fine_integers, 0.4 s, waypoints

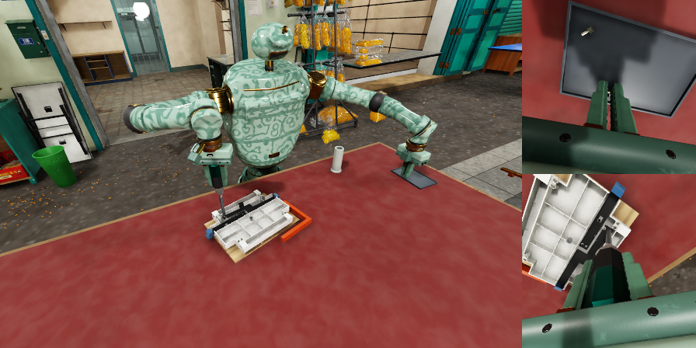R 471 -349 181, -1 1 -100, -49 -87 0, 33. L 556 425 15, 0 0 -100, 100 -2 0, 6. Base. Camera 1080 -452 598, -77 31 -55, 41 91 -5
47122,-34919,18126,-30326,8008,242,3325,55579,42468,1503,-22458,-21935,29,611,0,0,0

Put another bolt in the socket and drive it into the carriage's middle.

47010,-34760,18133,-30327,8013,165,0,55527,42484,1344,-22433,-21924,73,348,-10,-1,1
